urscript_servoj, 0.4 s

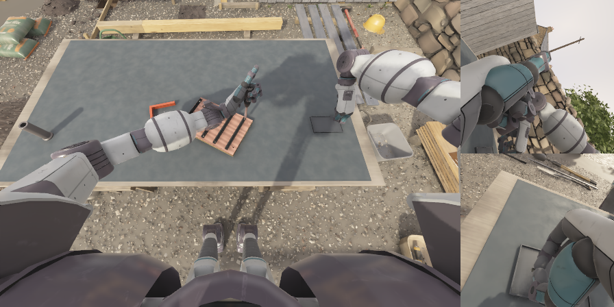R joints 74 52 -81 67 85 -103 -152, 603 -527 37, 2 -18 -98, -99 15 -5, 0, tips 24 49 133, 28 65 135, 9 56 78. L joints 51 32 -74 93 25 32 118, 574 -139 233, -31 -89 32, -95 30 -8, 0, tips 84 -118 98, 31 -44 81, 7 -42 72. Torso joints 534. Base. Head 0 68. Camera 130 0 725, 38 0 -93, 0 -100 0
servoj([1.2875, 0.9041, -1.4105, 1.1771, 1.4804, -1.8017, -2.6474]) # right
rq_move(255) # right
set_thumb([0.024, 0.049, 0.133]) # right
set_index([0.028, 0.065, 0.135]) # right
set_middle([0.009, 0.056, 0.078]) # right
servoj([0.8939, 0.5662, -1.2941, 1.6235, 0.4381, 0.5604, 2.0676]) # left
rq_move(255) # left
set_thumb([0.084, -0.118, 0.098]) # left
set_index([0.031, -0.044, 0.081]) # left
set_middle([0.007, -0.042, 0.072]) # left
set_torso([0.534])
set_base([0.000, 0.000, 0.0000])
set_head([0.0021, 1.1850])

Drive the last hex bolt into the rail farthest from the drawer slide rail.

servoj([1.3031, 1.0068, -1.4452, 1.4909, 1.3715, -1.7092, -2.6150]) # right
set_thumb([0.025, 0.052, 0.131]) # right
set_index([0.028, 0.063, 0.134]) # right
servoj([0.9066, 0.5839, -1.2820, 1.6718, 0.4481, 0.5195, 2.0691]) # left
set_thumb([0.083, -0.118, 0.098]) # left
set_index([0.032, -0.046, 0.076]) # left
set_middle([0.007, -0.046, 0.070]) # left
set_base([0.000, 0.000, 0.0001])
